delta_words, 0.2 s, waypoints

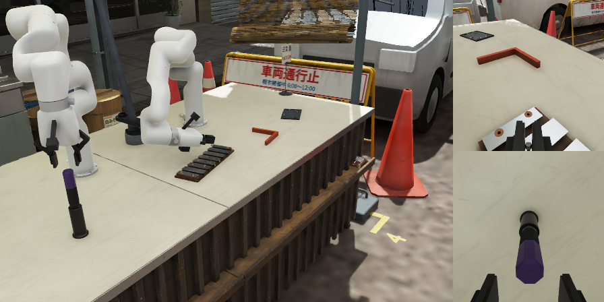R -471 500 1097, 0 100 0, -99 0 -14, 54. L -97 681 1643, 86 28 43, 44 3 -90, 6. Camera 757, -1 41 91, 100 3 0

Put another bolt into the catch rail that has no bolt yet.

R right 0 L left 25 down 3 near 35 cw 14 tipright 3 close 6
